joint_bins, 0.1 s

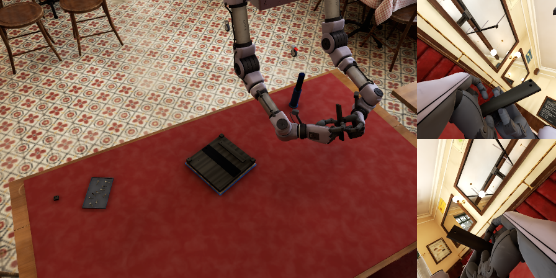R joints 16 -1 63 116 -57 -38, 555 -1 248, 5 100 8, 94 -7 33, 9, tips 15 29 108, 22 61 110, 5 45 63, -12 43 55, -28 40 51. L joints 24 -1 55 103 -62 -36, 567 -8 225, -8 -99 -11, -94 12 -33, 20, tips 16 -21 109, 23 -69 110, 5 -44 67, -12 -42 59, -27 -39 54. Torso joints 589. Base. Camera 1107 -861 1205, -57 28 -77, 44 90 0

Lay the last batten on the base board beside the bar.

128 128 128 128 128 128 0 128 128 128 128 128 128 128 128 128 128 128 128 128 128 128 128 129 129 128 128 129 53 128 128 128 128 128 128 128 128 129 128 128 129 128 128 129 128 128 128 128
